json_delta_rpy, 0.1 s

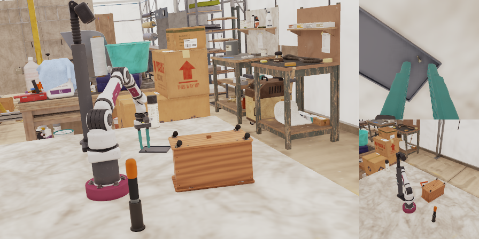R 228 456 31, 1 0 -100, -100 -3 -1, 25. Camera -60 -1504 608, 23 95 -22, 96 -25 -8

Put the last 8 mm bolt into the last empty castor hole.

{"arm": {"position": {"x": -0.6, "y": -0.1, "z": -2.0}, "rotation": {"roll": 0.0, "pitch": 0.0, "yaw": -0.5}, "grip": 0.23}}
